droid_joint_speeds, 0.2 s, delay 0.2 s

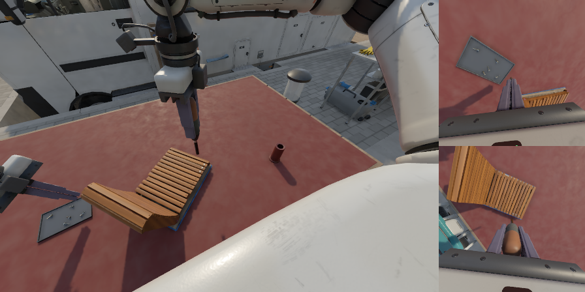R joints 117 27 -101 98 -66 88 14, 433 -92 276, 0 0 -100, 82 -58 0, 33. L joints 89 57 -105 77 -65 70 63, 507 319 79, -2 -36 -93, 76 -61 21, 2. Torso joints 342. Base. Head -25 50. Camera 140 -33 547, 58 -27 -77, -42 -91 0

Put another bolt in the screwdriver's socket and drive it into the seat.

[0.23, -0.07, 0.10, -0.19, 0.21, 0.25, 0.33, 1.00, -0.13, -0.05, 0.31, 0.30, 0.14, -0.19, -0.87, 1.00, 0.000, 0.000, 0.000, 0.00, 0.00, 0.00]
